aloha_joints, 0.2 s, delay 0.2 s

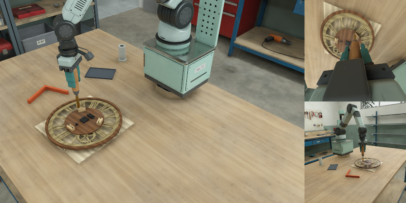R joints 4 38 -13 107 13 36 32, 455 -145 183, 0 -1 -100, -84 -54 0, 34. Camera 889 698 791, -57 -54 -62, -70 71 2
[0.067, 0.661, -0.233, 1.876, 0.231, 0.630, 0.550, 0.36]

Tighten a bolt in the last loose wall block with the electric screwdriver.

[0.072, 0.671, -0.228, 1.877, 0.235, 0.618, 0.545, 0.00]
